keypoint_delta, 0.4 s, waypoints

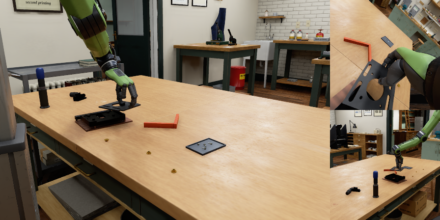R -155 286 1046, 1 100 -1, 80 -2 -60, 40, tips 15 20 125, 24 74 125, 7 76 125, -10 43 56. Base. Camera 389, 0 29 96, 100 1 0

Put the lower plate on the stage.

R499499500512500492488501510t503530491i499487497m499481492r500500500 B529500488
